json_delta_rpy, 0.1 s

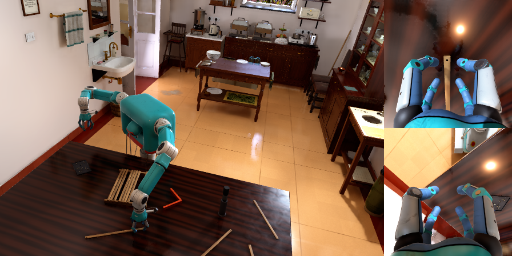R 351 -309 930, 0 1 -100, 71 70 1, 50, tips 0 -31 123, 32 0 123, 0 32 123, -32 0 123. L 448 631 789, 0 0 -100, -35 94 0, 50, tips 0 31 123, 32 0 123, 0 -32 123, -32 0 123. Base. Camera 1023 1619 2069, -58 -65 -49, -77 63 8

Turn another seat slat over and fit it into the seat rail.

{"right": {"grip": 0.40}, "left": {"position": {"x": -0.3, "y": 0.2, "z": -5.1}}}
